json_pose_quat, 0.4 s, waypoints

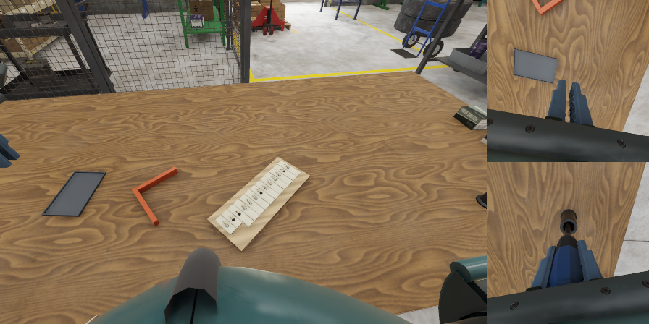R 316 -716 203, 0 1 -100, -97 -25 0, 28. L 423 336 244, 0 -1 -100, -98 18 0, 7. Base. Camera 109 -14 493, 68 -12 -72, -17 -99 0
{"right": {"position": [0.316, -0.716, 0.203], "rotation": [0.003, -0.791, 0.612, 0.001], "gripper": 0.028}, "left": {"position": [0.423, 0.336, 0.244], "rotation": [0.002, 0.639, -0.769, 0.004], "gripper": 0.007}, "base": [0.000, 0.000, 0.000]}

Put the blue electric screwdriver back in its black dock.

{"right": {"position": [0.316, -0.716, 0.148], "rotation": [0.004, -0.791, 0.612, 0.000], "gripper": 0.000}, "left": {"position": [0.423, 0.337, 0.244], "gripper": 0.009}}
